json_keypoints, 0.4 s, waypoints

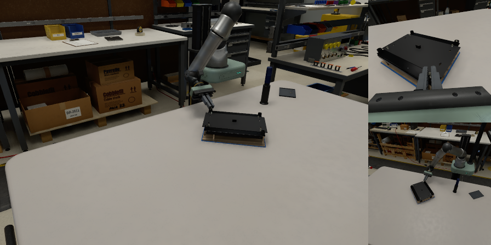R 445 -398 80, 90 -17 -40, -18 -98 0, 6. Base. Camera 1293 -1176 576, -72 53 -46, 59 81 1
{"arm": {"points": [337.0, -377.8, 127.4, 447.6, -384.9, 79.6, 442.9, -410.5, 79.5]}, "base": [0.0, 0.0, 0.000]}

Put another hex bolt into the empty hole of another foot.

{"arm": {"points": [338.7, -378.1, 124.9, 449.3, -388.2, 78.5, 445.6, -407.9, 78.3]}, "base": [0.0, -0.1, 0.000]}
